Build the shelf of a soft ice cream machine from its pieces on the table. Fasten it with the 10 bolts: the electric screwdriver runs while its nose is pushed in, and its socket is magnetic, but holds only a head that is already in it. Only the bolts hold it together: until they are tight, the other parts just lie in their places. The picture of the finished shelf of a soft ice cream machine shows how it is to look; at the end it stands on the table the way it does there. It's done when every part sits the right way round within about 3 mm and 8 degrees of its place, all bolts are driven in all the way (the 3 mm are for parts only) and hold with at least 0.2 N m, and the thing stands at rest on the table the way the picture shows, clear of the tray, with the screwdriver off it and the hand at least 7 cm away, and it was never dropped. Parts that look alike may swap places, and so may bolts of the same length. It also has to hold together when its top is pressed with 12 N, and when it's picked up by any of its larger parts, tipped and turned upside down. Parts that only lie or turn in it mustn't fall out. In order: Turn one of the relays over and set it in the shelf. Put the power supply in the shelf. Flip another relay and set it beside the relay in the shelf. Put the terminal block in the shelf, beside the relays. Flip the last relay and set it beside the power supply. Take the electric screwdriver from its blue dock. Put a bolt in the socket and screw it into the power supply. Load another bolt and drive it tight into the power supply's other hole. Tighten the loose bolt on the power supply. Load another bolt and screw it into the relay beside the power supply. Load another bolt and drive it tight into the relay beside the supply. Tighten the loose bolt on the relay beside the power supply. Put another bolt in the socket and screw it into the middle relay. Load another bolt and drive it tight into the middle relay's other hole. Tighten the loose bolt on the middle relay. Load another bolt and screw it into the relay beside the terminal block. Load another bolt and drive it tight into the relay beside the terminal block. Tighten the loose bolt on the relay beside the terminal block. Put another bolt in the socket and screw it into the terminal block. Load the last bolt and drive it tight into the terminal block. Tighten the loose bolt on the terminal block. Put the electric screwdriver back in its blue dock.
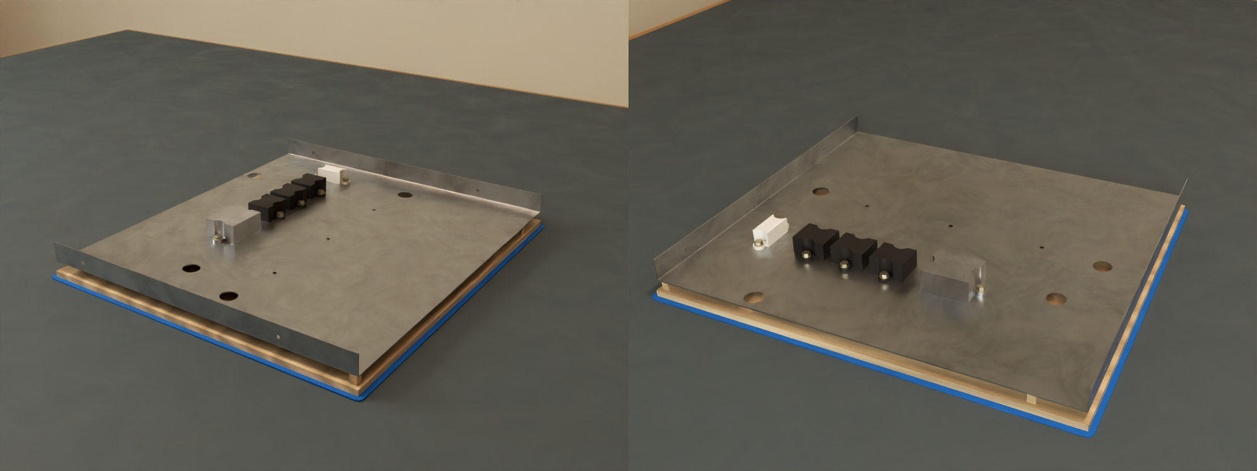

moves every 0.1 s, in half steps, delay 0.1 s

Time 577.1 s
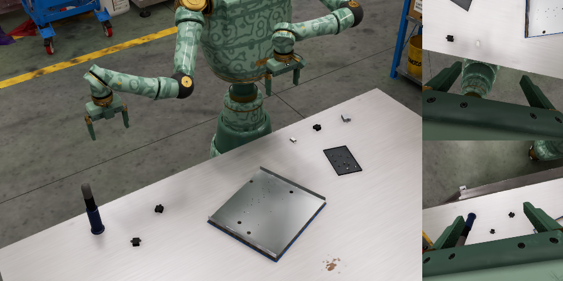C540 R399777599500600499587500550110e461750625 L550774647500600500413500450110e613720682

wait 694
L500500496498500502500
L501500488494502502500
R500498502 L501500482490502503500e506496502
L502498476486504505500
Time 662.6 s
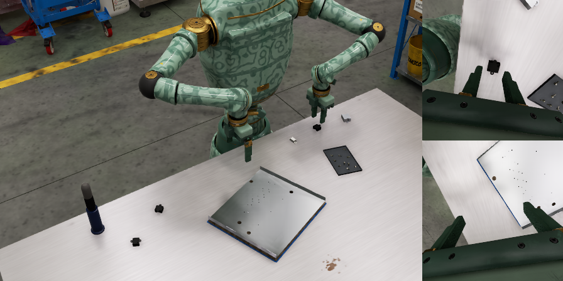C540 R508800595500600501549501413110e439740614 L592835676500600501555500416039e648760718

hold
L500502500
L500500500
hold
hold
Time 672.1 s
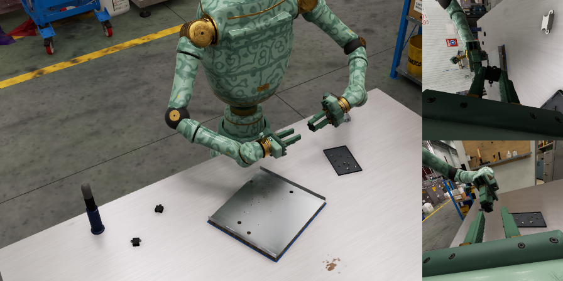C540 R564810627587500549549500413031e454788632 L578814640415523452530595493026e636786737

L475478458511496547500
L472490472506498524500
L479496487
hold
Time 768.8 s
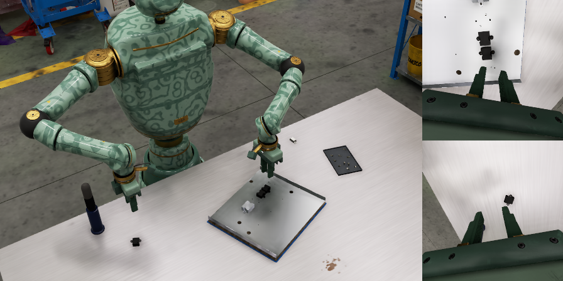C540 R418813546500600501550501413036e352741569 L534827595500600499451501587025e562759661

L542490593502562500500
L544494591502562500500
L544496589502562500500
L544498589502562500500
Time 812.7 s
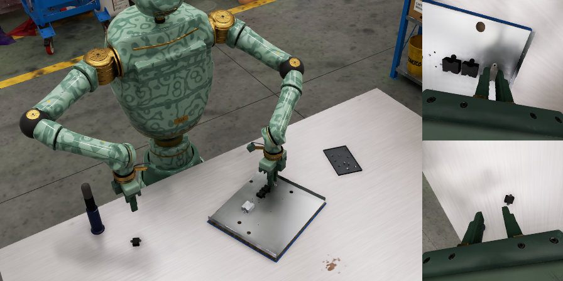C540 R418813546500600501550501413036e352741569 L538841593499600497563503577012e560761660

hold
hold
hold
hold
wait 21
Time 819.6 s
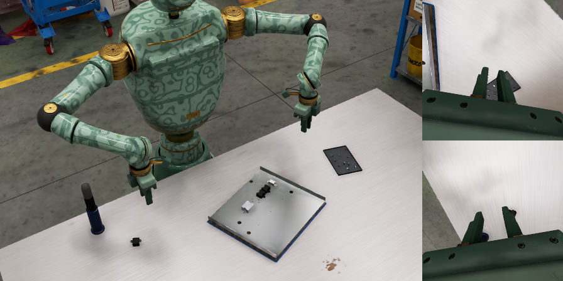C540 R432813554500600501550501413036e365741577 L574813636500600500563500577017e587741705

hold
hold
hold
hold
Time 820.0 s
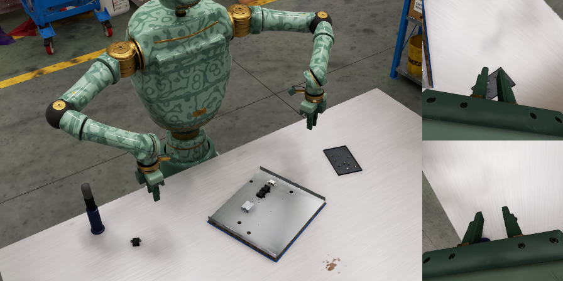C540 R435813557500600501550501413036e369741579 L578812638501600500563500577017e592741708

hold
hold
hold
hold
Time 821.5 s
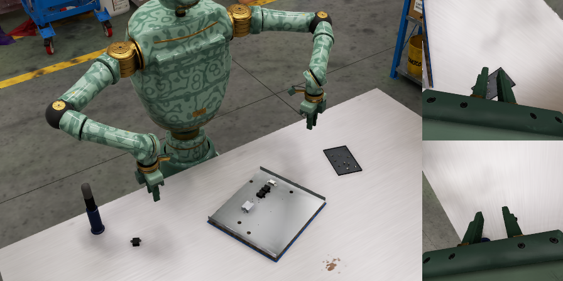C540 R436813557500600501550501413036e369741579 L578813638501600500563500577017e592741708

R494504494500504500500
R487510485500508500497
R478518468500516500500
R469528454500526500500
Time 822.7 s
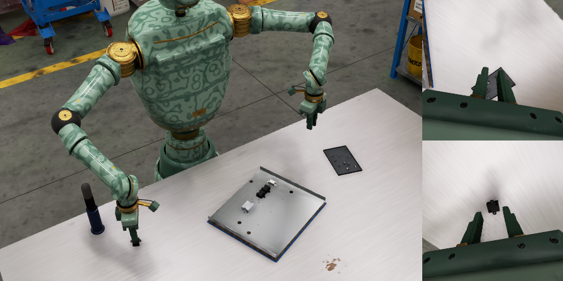C540 R419833533500600501508500400038e372749579 L578813638501600500563500577017e592741708

R502514500498500500500
hold
R500500502
hold
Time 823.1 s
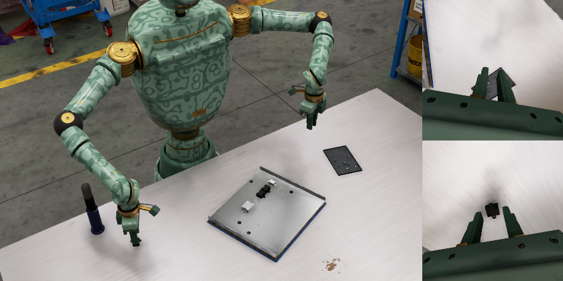C540 R419837533500600500507500400038e373751579 L578813638501600500563500577017e592741708

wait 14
R498504500
R498512500
R498518500
R498522502
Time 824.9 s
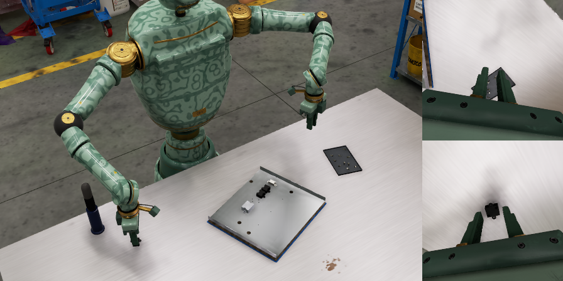C540 R419838533500600500507500400038e373752579 L578813638501600500563500577017e592741708

R498520502
R498516502
R500510502
hold
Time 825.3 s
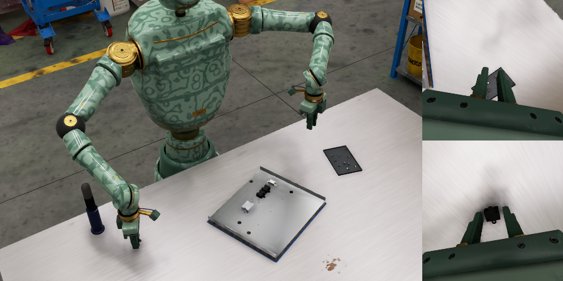C540 R419843533500600500507500400038e375754579 L578813638501600500563500577017e592741708

hold
R498498500500500500495
hold
R500498500500500500495
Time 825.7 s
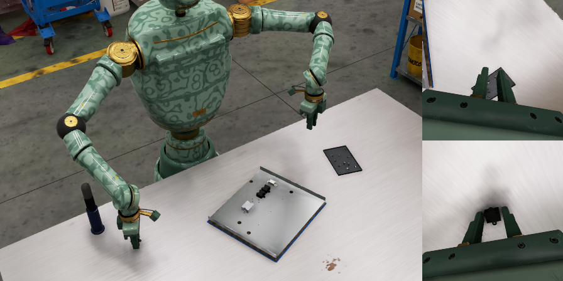C540 R419843533500600500507500400033e375754579 L578813638501600500563500577017e592741708

hold
R500500502500500500495
hold
R498500500500500500495
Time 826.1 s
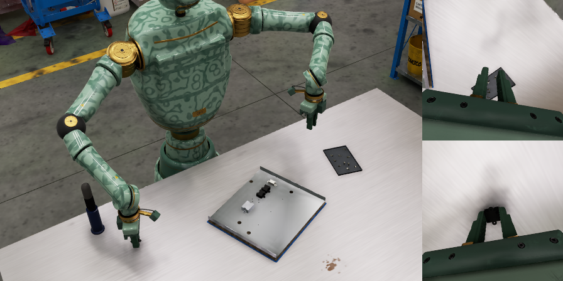C540 R419843533500600500507500400025e375754579 L578813638501600500563500577017e592741708

hold
hold
hold
hold
hold
R500500502
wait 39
R500494500 L494498498498498502514
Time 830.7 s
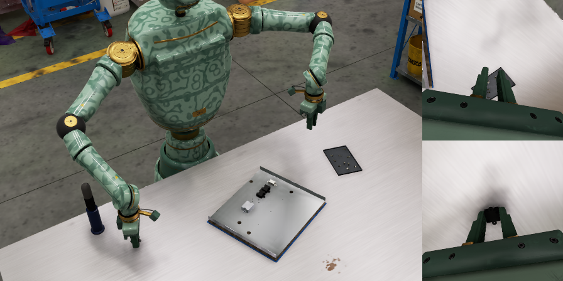C540 R419843533500600500507500400026e375754579 L578813638501600500563500577017e592741708

R500480500 L485496491495494508500
R506460504502504496500 L467496480491484517500
R519442513507510488500 L446496464486474531500
R540440531515518479500 L427494455483468541500
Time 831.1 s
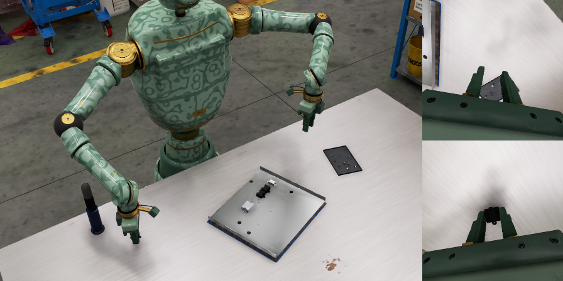C540 R420837534503600501505501400026e373752579 L573812635491599495556509582031e592742708

R565450550526530466500 L413490448483462551500
R582458564535538458500 L405488444484460557500
R588460568541540455500 L402490441488460561500
R588460566547538457500 L404490444490462563500
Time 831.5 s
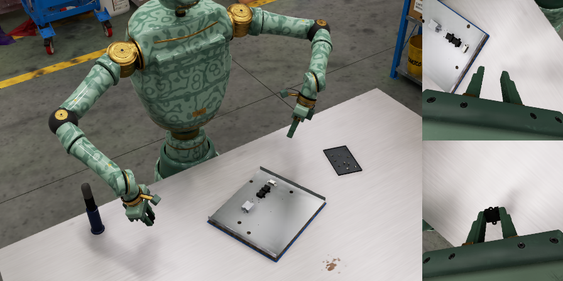C540 R435827545530594518485523404026e369750581 L554810623458588477522534591031e591749707

R588460566551536457500 L405490444494464566500
R590464566553534459500 L407492446498468568500
R588468564555532464500e510530505 L407496446500472568500
R588472564559528464500 L409500446502476568500
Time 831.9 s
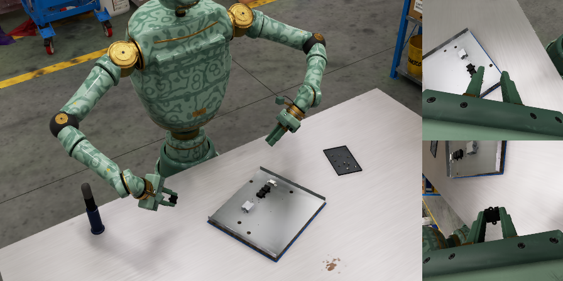C540 R454819559562569537474562426026e368755583 L533808611429559461480537591031e587762703

R588474566561524464500 L411504446503480570500
R588478566562520466500 L413508446505484571500
R584478566564514468500 L417506446508488565500
R580480563560510472500 L423504451507494553500
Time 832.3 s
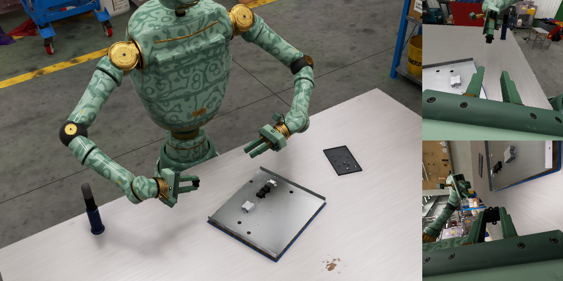C540 R473813573582531548485593466026e373765584 L514809599415520452454514588031e575781696

R576482557552508477500 L431502457504496536500
R563486544537504482500 L440500466501498520500
R544492529519502491500 L455500477499498508500
R525498518 L473498486
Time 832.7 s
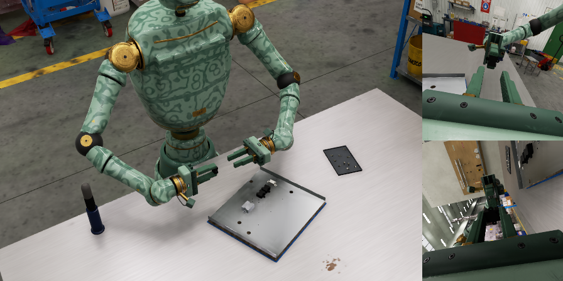C540 R488810584587501550500600500026e383779588 L500810590413500451451501587031e562792687

R509500509 L488498493
L498498498500500500500
R500500500
L500500502
hold
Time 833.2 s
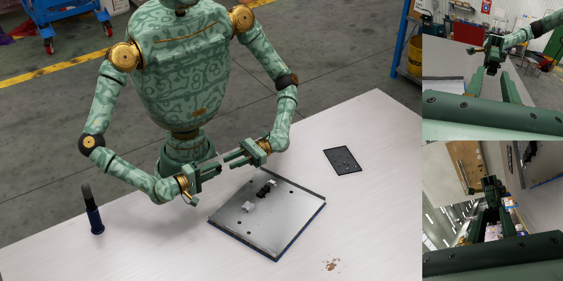C540 R490810585587500549499600501026e384780589 L497809589413500450450500587031e559793685

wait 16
L496498498
L490498493
L483500489
L477500486
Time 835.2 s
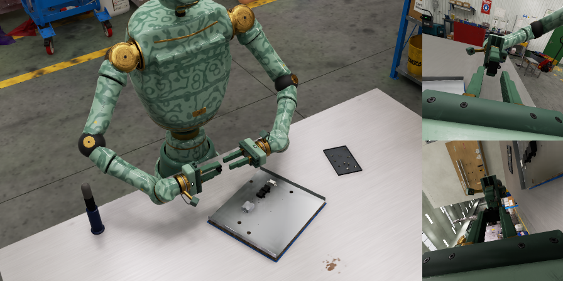C540 R491810585587500549499600500026e384780588 L496809588413500450450500587031e559793685

L477500486
L479500489
L483500491502500500500
L484498493
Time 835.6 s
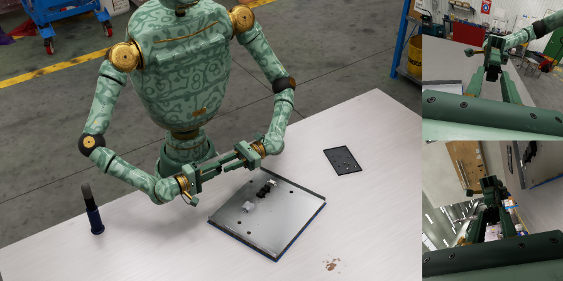C540 R490810585587500550499600500026e384780588 L491810585413500450450500587031e556794681

L488498493
hold
hold
L500498502500500500495
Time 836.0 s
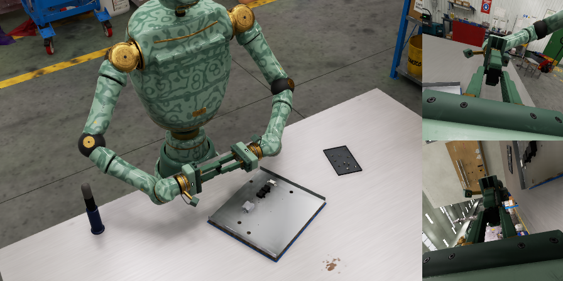C540 R490810585587500550499600500026e384780588 L489810584413500450450500587031e555794680

hold
L500500500500500500495
L500500500
L502500500498500500495
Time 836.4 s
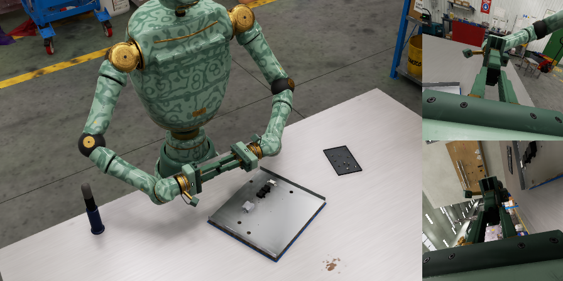C540 R491810585587500549499600500026e384780588 L489810584413500451451499587022e555794680

hold
hold
hold
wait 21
R500498504500498498514
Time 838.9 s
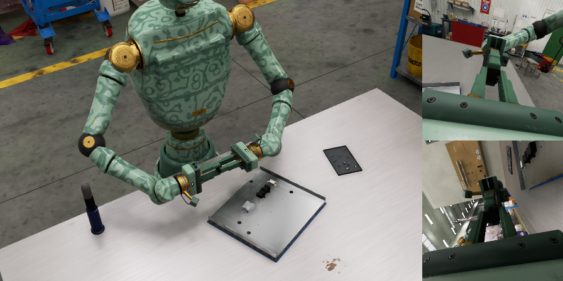C540 R491810585587501549499600500026e384780588 L489810584413500451451500587022e555794680

R500498504500498498510
hold
R498500500
R494500496 L504500504
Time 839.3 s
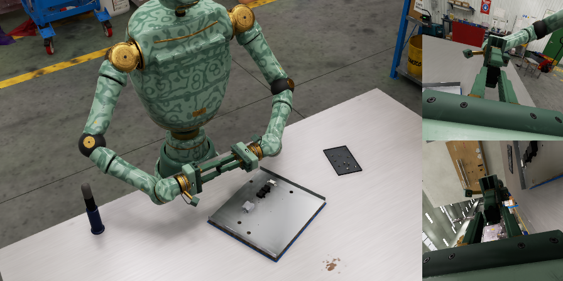C540 R491810585587500550500600500036e385780589 L489810584413500451451500587022e555794680

R483500489 L517500509
R465500480498500504500 L531504512509500493500
R446500468493500512500 L540514507522500477500
R434500464486500525500 L544524497535500462500
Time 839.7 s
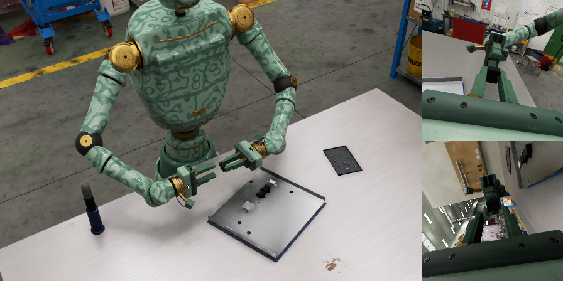C540 R485810582587503550498600499036e382779588 L494811586413506451450498587022e558793681

R428506463475500544500 L541530485545498451500
R426510465466500558500 L539532479550494443500
R426512463464500564500 L540534477552492441500
R426510463462498566500 L542532475550488441500
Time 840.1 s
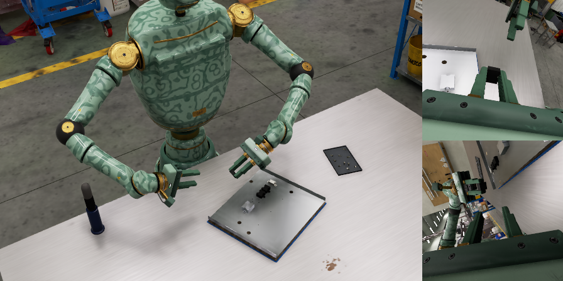C540 R469812574579542545463591480036e371764585 L503818582426552458446489583022e571773671

R426506463462498566500 L546532475548486439500
R424502463464498566500 L546528477548486439500
R423502459464500566500 L546526477546484437500
R423500457462500566500 L543528479542484439500
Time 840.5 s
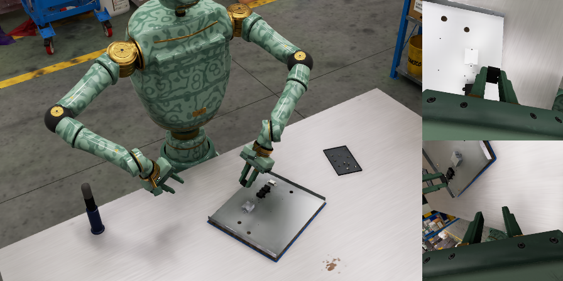C540 R453813566547584528427554459036e365748583 L513825576462590479432488573022e566749651

R425498459464498564500 L537538482536484444500
R436494466470500554500e519472483 L527544488527488456500
R456492475477500539500 L510542495514494477500
R475494486486498523500 L498530502505498492500
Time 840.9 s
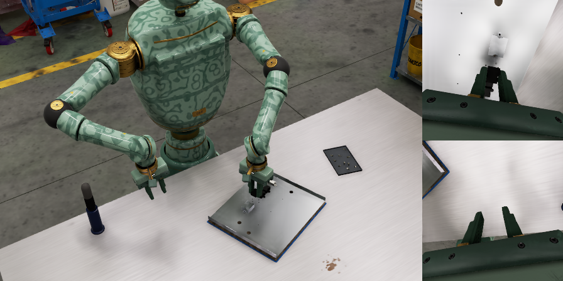C540 R437812557508600505413509452036e367741580 L521833572499600499423500564022e544745636

R490498497495498512500 L496516506
hold
hold
hold
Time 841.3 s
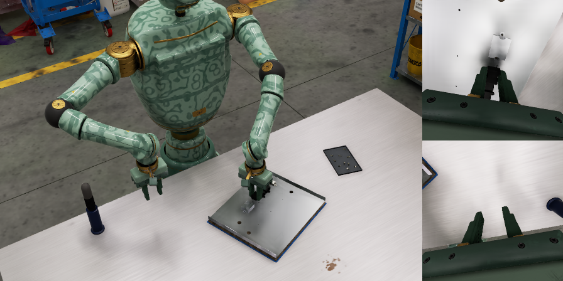C540 R435812556500600501413500451036e369740579 L521836573501600500423501563022e540748635

hold
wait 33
L498502500
L498506500500500502500
L498510502
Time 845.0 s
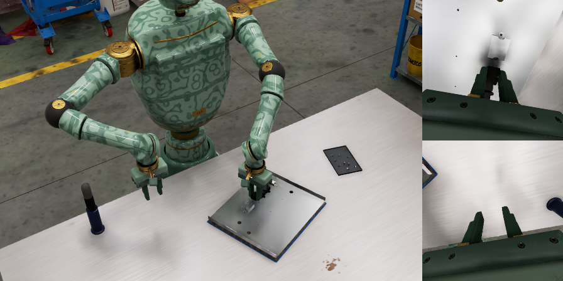C540 R435812556500600501413500451036e369740579 L521837573500600500423500563022e539748635

L500512502
L500512502
L498510500
L498506500
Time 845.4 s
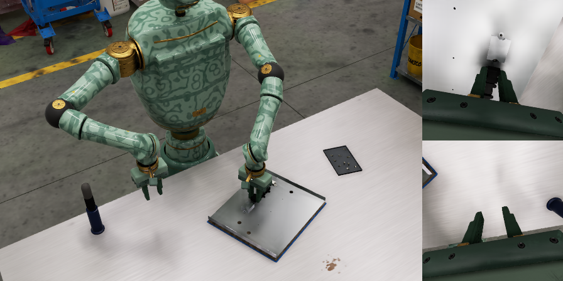C540 R435812556500600501413500451036e369740579 L521839573499600500423499563022e539750635

L500504502
L500504502
L500508502
hold
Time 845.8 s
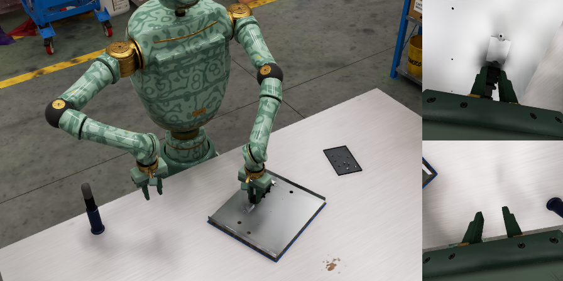C540 R435812556500600501413500451036e369740579 L520840573500600500423500563022e538751635

hold
hold
hold
hold
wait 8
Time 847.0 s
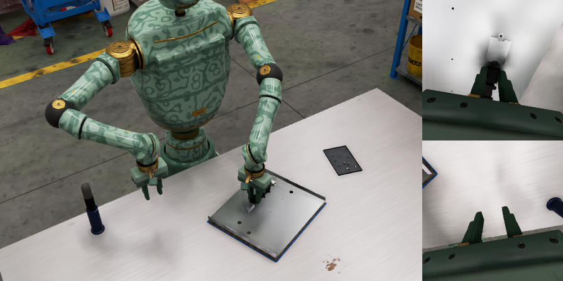C540 R435812556500600501413500451036e369740579 L520840573500600500423500563022e538751635

hold
hold
hold
hold
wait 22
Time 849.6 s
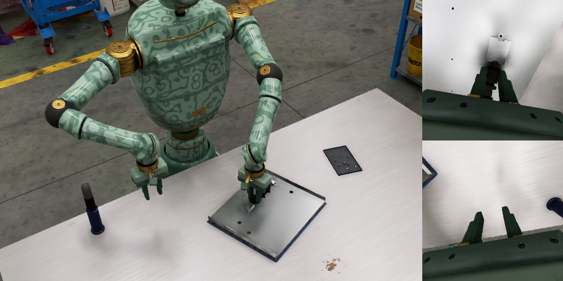C540 R435812556500600501413500451036e369740579 L520840573500600500423500563022e538751635

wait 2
L500506502
L500502502
L500498502
L498496500
L500494500
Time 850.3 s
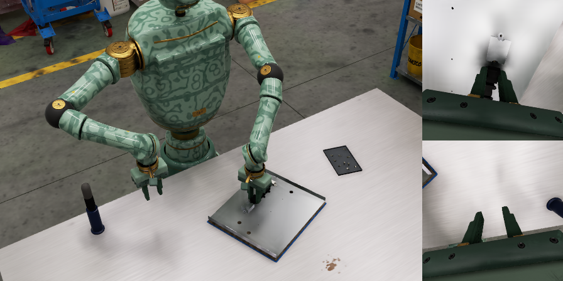C540 R435812556500600501413500451036e369740579 L521840573499600500423500564022e538751635

L502498502
L504502502
L502506502
L500506500
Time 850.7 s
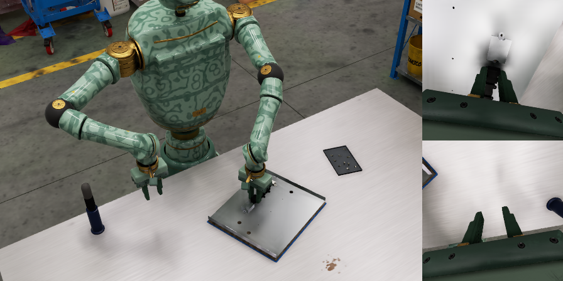C540 R435812556500600501413500451036e369740579 L521840573499600500423499563022e538751635

L498506500
hold
hold
hold
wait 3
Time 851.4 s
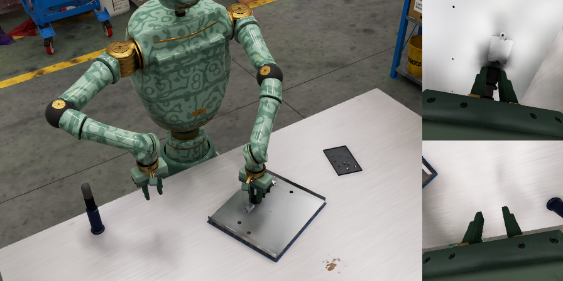C540 R435812556500600501413500451036e369740579 L521841573500600500423500563022e538752635

hold
hold
hold
hold
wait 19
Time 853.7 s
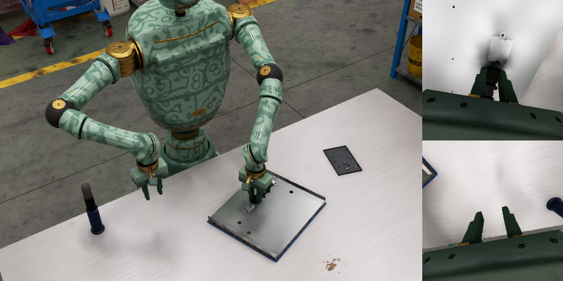C540 R435812556500600501413500451036e369740579 L521841573500600500423500563022e538752635

hold
hold
hold
hold
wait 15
